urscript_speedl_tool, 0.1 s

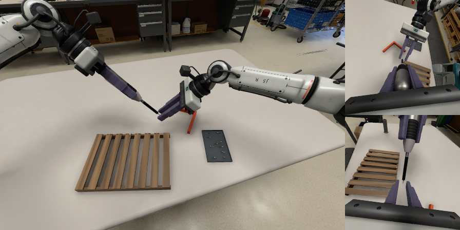R -41 406 368, -70 71 1, 2 0 100, 25. L -139 297 369, 59 81 -1, 40 -30 -87, 36. Base. Head 1 48. Camera 521, 0 74 67, 100 0 0

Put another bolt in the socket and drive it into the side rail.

speedl(in_tool([-0.076, -0.022, -0.063, 0.00, -0.22, 0.00]), a=5) # right
rq_move(235) # right
speedl(in_tool([-0.013, 0.002, -0.001, 0.05, -0.07, -0.16]), a=5) # left
rq_move(203) # left
set_base([0.000, 0.000, 0.00])
set_head([0.00, 0.00])
